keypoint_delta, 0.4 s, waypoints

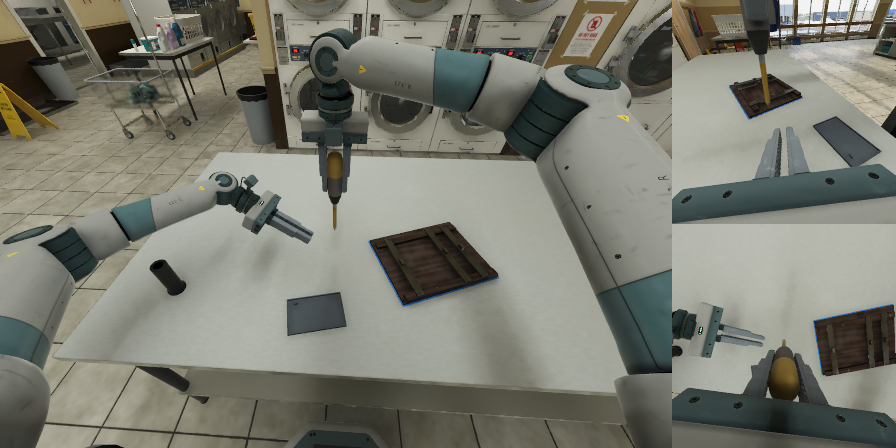R -2 345 486, 0 100 0, 100 0 -6, 35. L -81 512 476, 85 47 -23, -21 -10 -97, 10. Base. Camera 619, 0 70 72, 100 0 0

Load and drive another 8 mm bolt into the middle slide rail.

R607513471510499497491499498 L526477439426582500418590509 B500500500
